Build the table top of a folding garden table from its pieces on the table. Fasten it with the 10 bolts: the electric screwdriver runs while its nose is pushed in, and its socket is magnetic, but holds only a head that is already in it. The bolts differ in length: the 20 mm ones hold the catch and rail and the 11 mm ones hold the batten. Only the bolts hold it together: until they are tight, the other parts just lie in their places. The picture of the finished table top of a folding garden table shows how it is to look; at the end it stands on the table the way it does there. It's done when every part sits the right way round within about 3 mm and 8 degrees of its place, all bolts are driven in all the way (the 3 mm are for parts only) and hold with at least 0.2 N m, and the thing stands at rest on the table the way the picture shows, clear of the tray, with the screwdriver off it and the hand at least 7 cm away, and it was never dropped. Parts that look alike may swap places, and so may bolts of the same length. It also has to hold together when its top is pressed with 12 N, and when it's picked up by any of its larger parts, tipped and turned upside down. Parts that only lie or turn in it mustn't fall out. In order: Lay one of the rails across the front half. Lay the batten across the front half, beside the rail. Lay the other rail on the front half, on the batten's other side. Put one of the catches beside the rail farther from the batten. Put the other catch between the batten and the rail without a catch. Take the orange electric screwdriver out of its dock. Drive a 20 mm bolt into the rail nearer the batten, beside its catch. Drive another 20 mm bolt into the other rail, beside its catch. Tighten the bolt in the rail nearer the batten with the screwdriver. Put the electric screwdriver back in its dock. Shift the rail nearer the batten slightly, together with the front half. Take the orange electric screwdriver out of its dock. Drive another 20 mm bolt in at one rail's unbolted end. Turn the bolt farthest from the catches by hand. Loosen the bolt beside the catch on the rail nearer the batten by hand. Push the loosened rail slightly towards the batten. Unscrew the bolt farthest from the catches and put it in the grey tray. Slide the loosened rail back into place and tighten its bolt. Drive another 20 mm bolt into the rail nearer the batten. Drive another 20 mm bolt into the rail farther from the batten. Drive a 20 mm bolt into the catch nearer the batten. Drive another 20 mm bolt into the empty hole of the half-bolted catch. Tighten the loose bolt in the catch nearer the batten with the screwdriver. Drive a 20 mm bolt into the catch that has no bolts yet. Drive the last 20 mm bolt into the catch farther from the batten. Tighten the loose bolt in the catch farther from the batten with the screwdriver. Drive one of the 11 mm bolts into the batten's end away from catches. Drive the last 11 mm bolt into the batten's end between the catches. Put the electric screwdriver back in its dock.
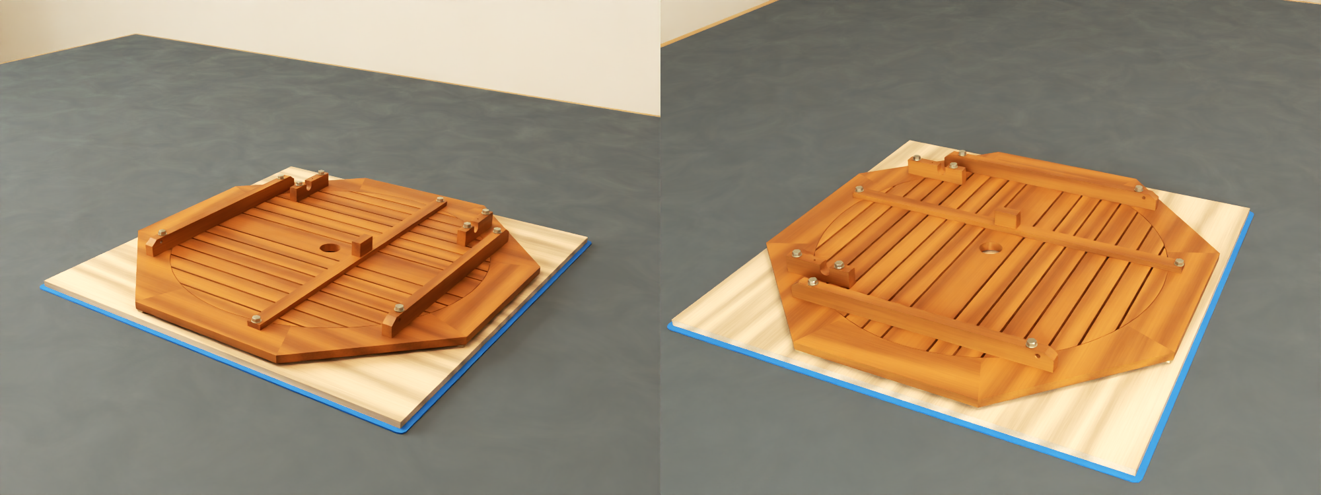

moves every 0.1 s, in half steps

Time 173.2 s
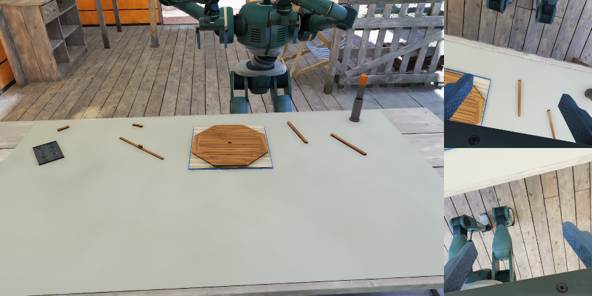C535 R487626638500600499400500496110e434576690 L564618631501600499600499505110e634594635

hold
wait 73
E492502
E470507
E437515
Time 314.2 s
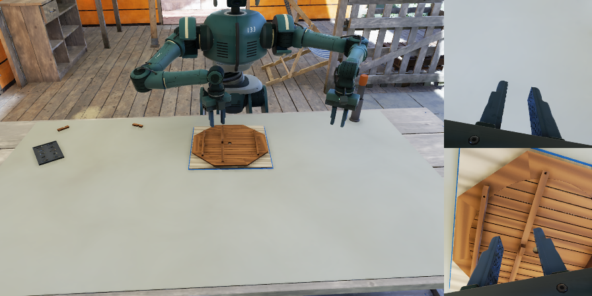C535 R491684564501600502587499549040e419636573 L610669534500600502414499551028e640617605

R412506540516474493500
R412508538514476491500
R412508538513476489500
R412508538511476489500
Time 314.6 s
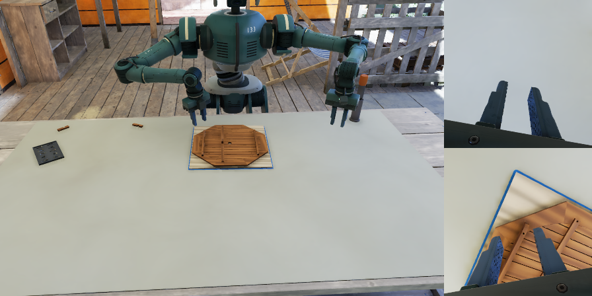C535 R472685572507599513576486564040e399633589 L610669534500600502414499551028e640617605

R412508536509478486500
R412508536505480486500
R412508536503482486500
R410508534499482486500
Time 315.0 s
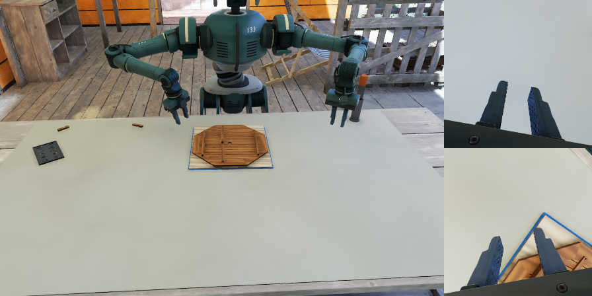C535 R453687580515597517564477574040e385624611 L610669534500600502414499551028e640617605

R408508534497482486500
R410508534495484486500
R412508532493484488500
R410508530489484489500
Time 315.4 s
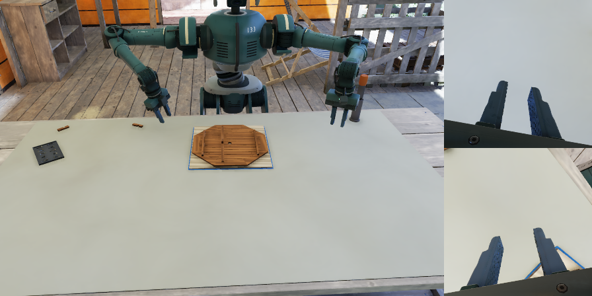C535 R433689587523596515552475582040e380610634 L610669534500600502414499551028e640617605

R408508530486486491500e508446584
R409508528484486493500
R409506528482486495500
R406504529482488499500
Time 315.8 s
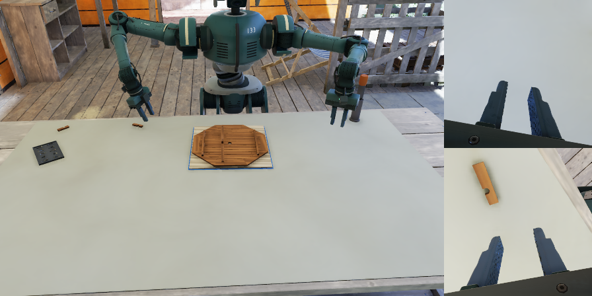C535 R413690593527596505542483589040e383599651 L610669534500600502414499551028e640617605

R406506529480488501500e519474559
R413506528480488503500
R425508526482490505500
R445506519488492505500
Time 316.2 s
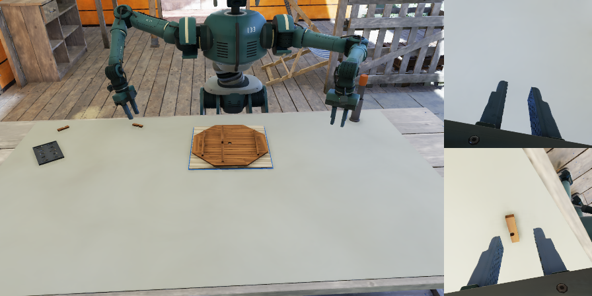C535 R395692599525597494535497593040e387595662 L610669534500600502414499551028e640617605

R463504510492494506500
R482502505
hold
R500500500
hold
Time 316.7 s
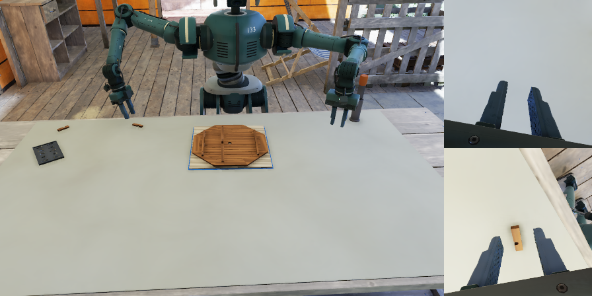C535 R391692600523597492534500594040e388594664 L610669534500600502414499551028e640617605

hold
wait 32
R502502498500500500488
R506504496500502500500
R510506492500504502500
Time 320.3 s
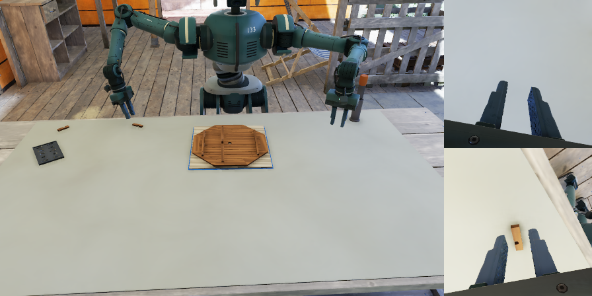C535 R392693600523597491535500594028e387594664 L610669534500600502414499551028e640617605

R515512489502508504500
R517518487502508504500
R515524489502508504500
R510526494502506504500
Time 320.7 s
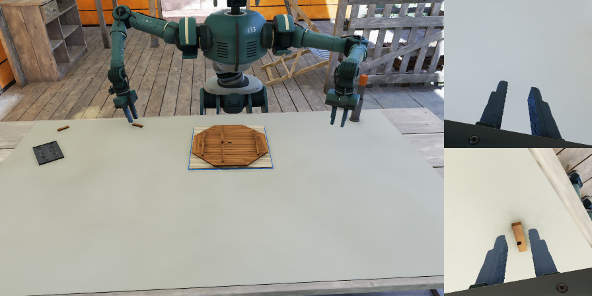C535 R395697597519598492540500592028e386595660 L610669534500600502414499551028e640617605

R506526498
R502524500
R500516500
R498508500
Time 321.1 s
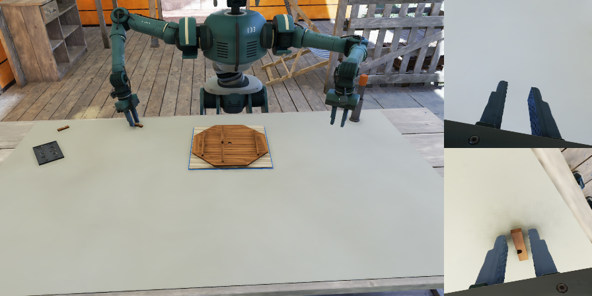C535 R396701597519598492541500591028e384596656 L610669534500600502414499551028e640617605

hold
R500502500
R502500498500502500472
hold
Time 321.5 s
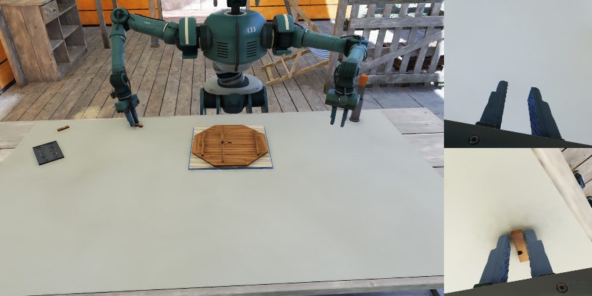C535 R396702597519598492541500591018e384596656 L610669534500600502414499551028e640617605

R500500500
hold
hold
hold
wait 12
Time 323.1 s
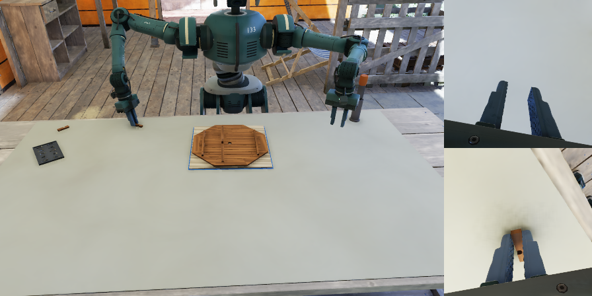C535 R396702597519598492541500591013e384596656 L610669534500600502414499551028e640617605

R500494500e502504508
R500484498500498500500
R508470496498494498500
R520458493496490496500
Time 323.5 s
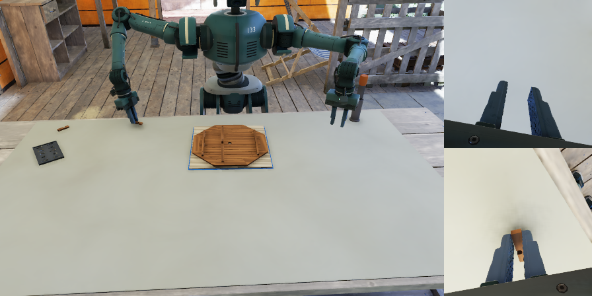C535 R397697596520598491539501592013e385596659 L610669534500600502414499551028e640617605

R539454484494480494500
R557456475494472492500
R572464465492466490500
R580470460489464487500
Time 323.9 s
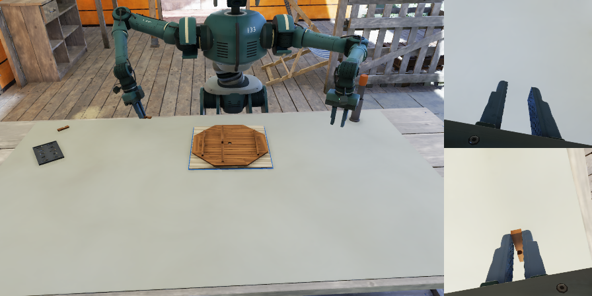C535 R410688590528596491518504598013e385596659 L610669534500600502414499551028e640617605

R584474458489464487500
R584478458489464487500 L500500500500500500503
R584482458487462487500e484538455 L492498502500498502500
R586484460487462487500 L480496505502494506500
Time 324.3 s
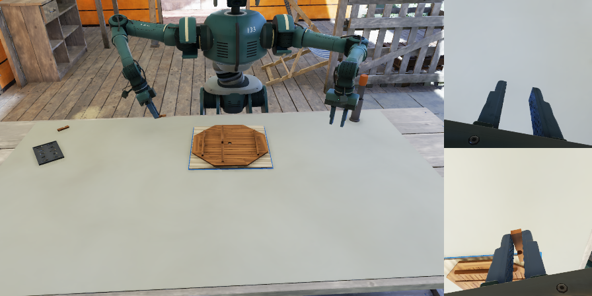C535 R428684581539592492490513599013e382602651 L609669535499600502413498550031e640617605

R586486460487464489500 L457494510503488512495
R586488460487464489500 L437492513503482518500
R586486458485462487500 L421486516503480522500
R588484456485462487500 L411480520503476526500
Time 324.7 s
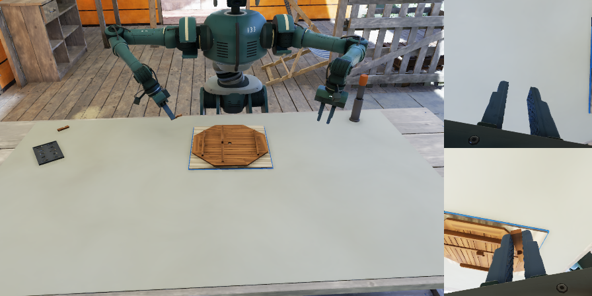C535 R447681572549587495465525590013e380610636 L595667538484599503409484538026e640617604

R590484454485464487500 L409478522503476528500
R588486454483464487500 L411478522503476528500
R586486458483464489500 L411478522501476528500
R582484458483464489500 L411478522499478528500
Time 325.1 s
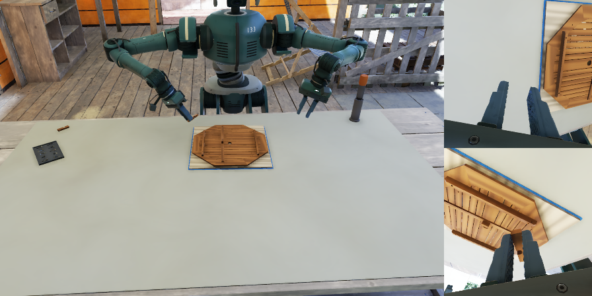C535 R467678562557582499444539573013e383619617 L576662543464593499408465521026e640619604

R582484458483464487500 L409478520497478528500
R582484460485464487500 L407480519495476528500
R584486462483464489500 L407480517495476528500
R584488464483464489500e550524422 L407482515493478528500e496502492
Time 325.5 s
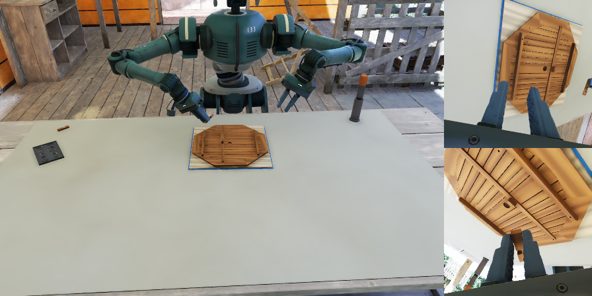C535 R485674553563577506431552550013e391627599 L556658547447584488415448506026e640620604

R584488460483464487500 L407486511491478526500
R584486458483462487500 L409488510491480526500
R586486458481462487500 L418496504491482524500
R586484458481462487500 L426504500491482520500
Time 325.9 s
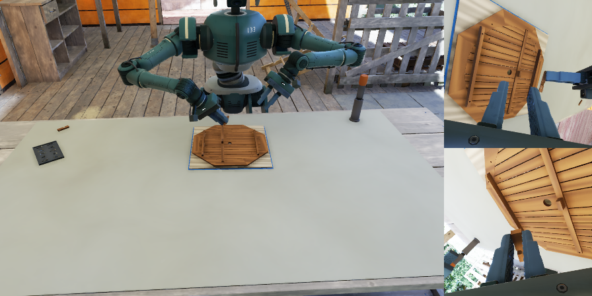C535 R504672544567573516426564521013e405632582 L537656549437573474425434498026e637623600

R580486462483466487500 L438510495493486516500
R572490469485470489500 L454516492493492512500
R555492479488478491500 L472514493496496506500
R535492486492486494500 L488510495
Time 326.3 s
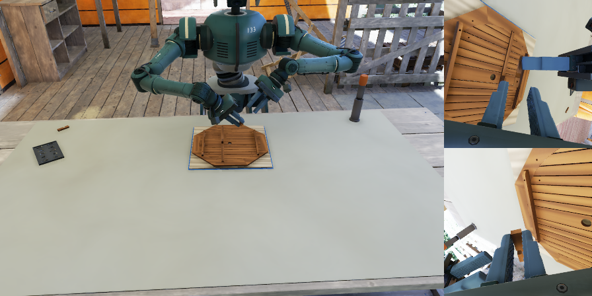C535 R518669538568569523429570499013e420635572 L528659548433567468430429497026e632628595

R516494493496492498500
L500502498
hold
hold
hold
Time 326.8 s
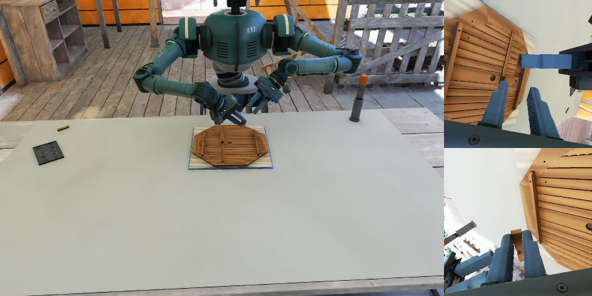C535 R519669538568569523429571497013e423635570 L528660547433567468430429497026e632628595

L500500500
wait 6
L498502500
L496506498
L492512496
L484516491
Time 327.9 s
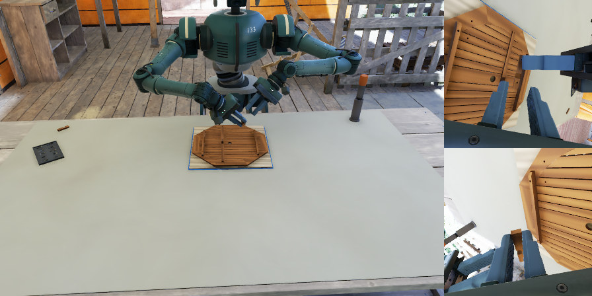C535 R519669538568569523429571497013e423635570 L527661547433567468430429497026e631629594

L479520489498500502500
L477522489e483510483
Re498494498 L479524489
L482518491
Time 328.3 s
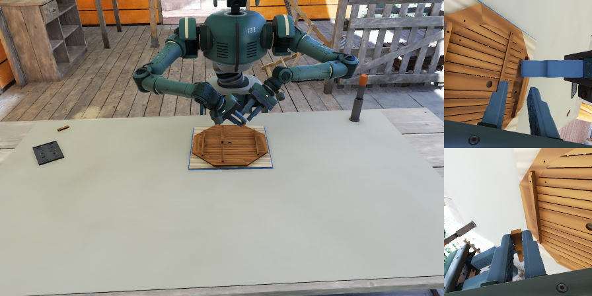C535 R519669538568569523429571497013e422635570 L522666544433566467430428497026e627632591

L488514495
L492508496
L496506496
hold
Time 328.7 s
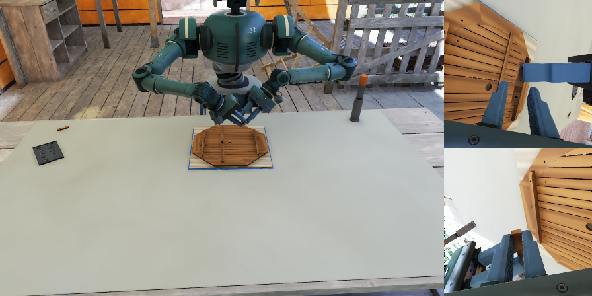C535 R519669538568569523429571497013e422635570 L520668543433566467430428497026e626633589

L500500500
L500498500500502500474
hold
L500500500
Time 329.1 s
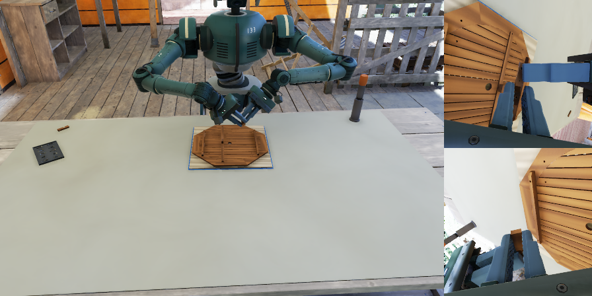C535 R519669538568569523429571497013e422635570 L520668543433567468430428498008e626633589

hold
hold
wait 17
R502502500500500500515
hold
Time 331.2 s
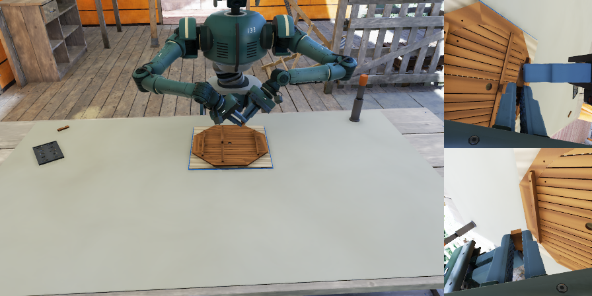C535 R519669538568569524429571497013e422635570 L520668543433567468430428498007e626633589

hold
R500500500
hold
hold
R496496498
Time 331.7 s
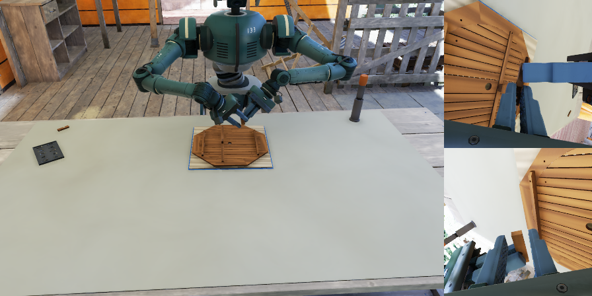C535 R519669538568569524429571497028e422635570 L520668543432566468430428498007e626633589

R492490496
R480482493498502500500
R467474488498504502500
R455468486498510506500
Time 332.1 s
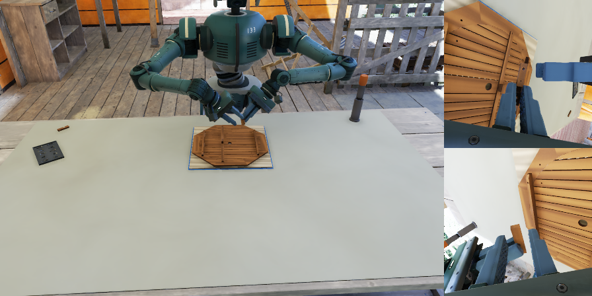C535 R514664535568570521428570498028e420633571 L520668543433566468430428498007e626633589

R443468485497518512500
R429478483495524518500
R415490480495530522500
R407500481497534526500 L502504498500500496500
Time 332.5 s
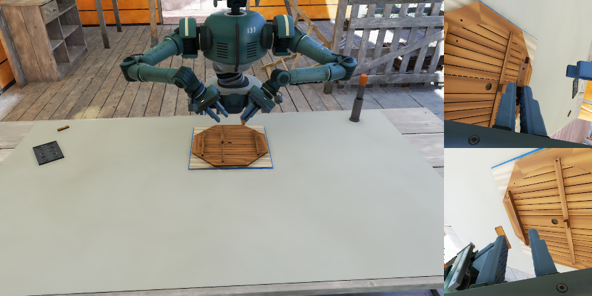C535 R497660532560580506420559511028e410626576 L520668543433567468430428498007e626633589

R405508485499536528500 L504510494500500490500
R403512487501538528500e456470538 L509520486501500480500
R398516489503538526500 L513532477504502466500
R398516489505538526500 L518542469504504456500
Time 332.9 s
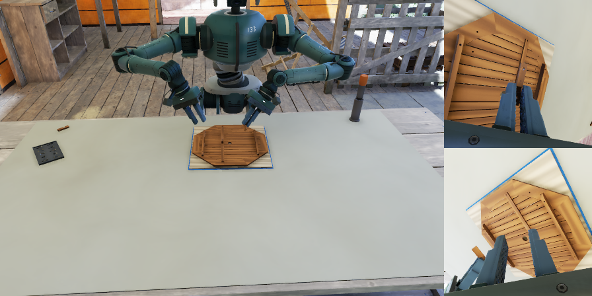C535 R475663529542590492416542535028e400620585 L522673539446579470418443498007e622631585

R400518493507538526500 L520546465504502450500
R404516495507538526500 L524546463503502446500
R406518495509536526500 L524544465501502446500
R406518495511536525500 L519546471498502452500
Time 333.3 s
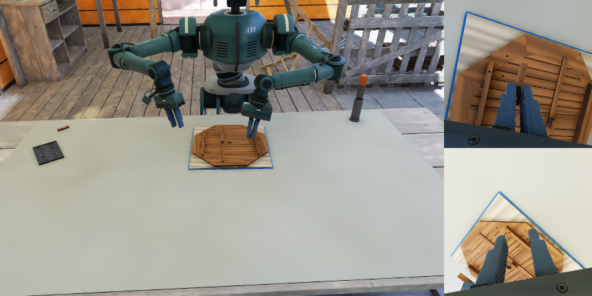C535 R454667528521597488424523560028e395618591 L527683532480594472402479499007e609627575

R404516497513538523500 L515548479498500460500
R404512499515538523500 L511544487497500470500e453498478
R412510498515534521500e496490504 L506538494497500482500
R430508497513528515500 L504530498498500492500
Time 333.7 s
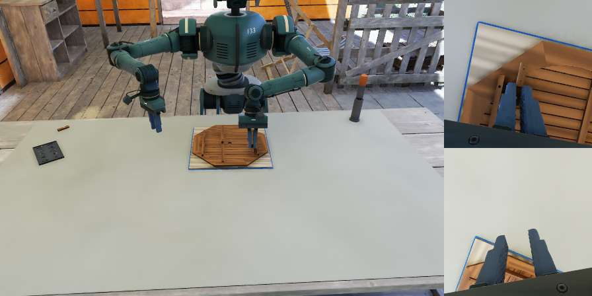C535 R434669528503600496441505580028e393617593 L529692529499595470400498499007e599627570

R454502498508520510500 L500520498
R474504501504510506500 L500510498
L500504500500500500500
hold
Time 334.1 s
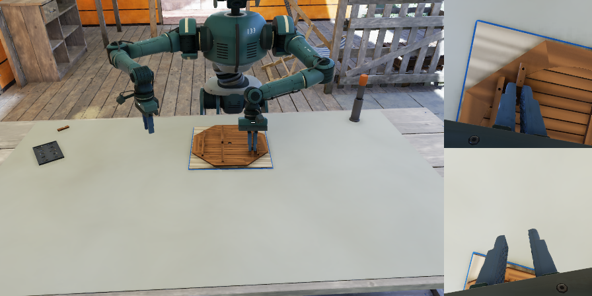C535 R429670528499600498446501584028e393616593 L529694529499596470400499499007e598628570

hold
hold
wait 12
L498504500
L498508500500500498500
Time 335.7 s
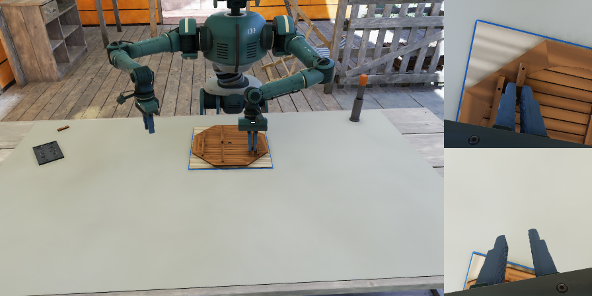C535 R429670528499600498446501584028e393616593 L529694529499596470400499499007e598628570

L498510502
L498508502
L498508500
L500508500
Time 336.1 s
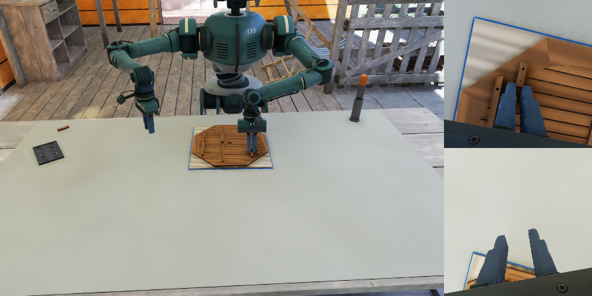C535 R429670528499600498446501584028e393616593 L529696529500596470400500499007e597629570

L500508500
L500500500
hold
hold
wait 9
